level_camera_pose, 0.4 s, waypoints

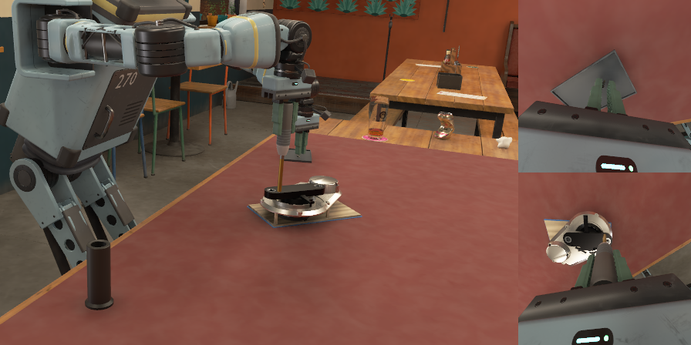R 76 301 1359, 0 100 0, -75 0 -66, 31. L 169 503 1955, 0 100 0, -75 0 -66, 11. Base. Camera 532, 2 29 96, 100 -6 0
R519575590500600500425500434031 L542626739500600500425500434011 B500500500

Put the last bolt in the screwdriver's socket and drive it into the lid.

R519577590500600500425500434021 L543628739500600500419500441011
